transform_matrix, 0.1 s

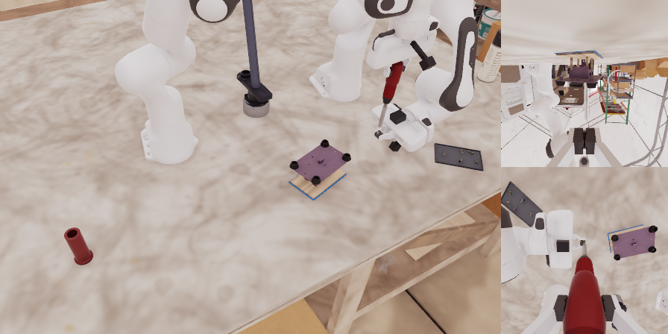R 426 192 1103, 0 0 -100, 0 -100 0, 37. L 427 203 868, -8 -98 -18, 100 -8 0, 3. Camera 1107 -635 1705, -63 34 -70, 48 88 0
right matrix: 1.000 -0.004 0.001 0.426 -0.004 -1.000 0.005 0.192 0.001 -0.005 -1.000 1.103; gripper: 0.037
left matrix: 0.018 0.997 -0.079 0.427 0.183 -0.081 -0.980 0.203 -0.983 0.003 -0.184 0.868; gripper: 0.003

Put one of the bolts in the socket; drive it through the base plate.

right gripper: 0.027
left gripper: 0.000
